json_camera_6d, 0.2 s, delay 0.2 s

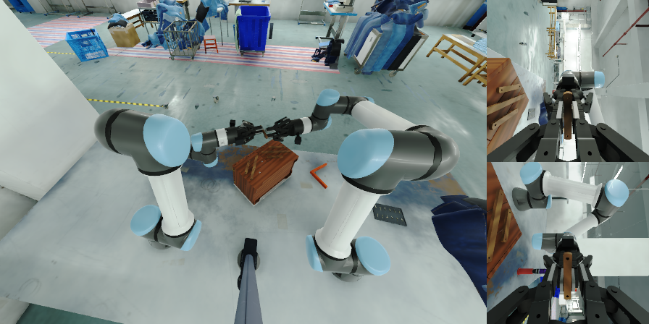R 122 -133 740, -96 23 -17, 0 -61 -79, 30. L 65 -147 751, 96 -23 18, 0 -61 -79, 11. Camera 856, 0 -60 -80
{"right": {"position": [0.122, -0.133, 0.740], "rotation": [0.285, 0.760, -0.584, -0.002, -0.609, -0.794], "gripper": 0.030}, "left": {"position": [0.065, -0.147, 0.751], "rotation": [-0.286, -0.761, 0.582, 0.003, -0.609, -0.793], "gripper": 0.011}}

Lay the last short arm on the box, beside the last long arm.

{"right": {"position": [0.153, -0.142, 0.746], "rotation": [0.285, 0.760, -0.584, -0.002, -0.609, -0.794], "gripper": 0.030}, "left": {"position": [0.060, -0.142, 0.752], "rotation": [-0.287, -0.761, 0.582, 0.002, -0.608, -0.794], "gripper": 0.000}}
